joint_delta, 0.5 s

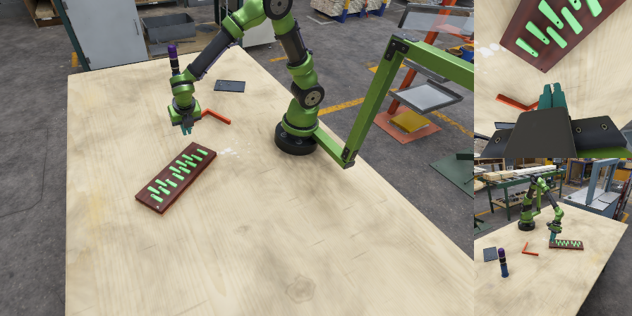R joints 10 24 4 109 -41 57 -94, 392 -119 854, -1 -31 -95, 100 -3 0, 6. Camera 520 583 1430, -29 -63 -72, -91 41 1

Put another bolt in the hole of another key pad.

R473594570368571546458494
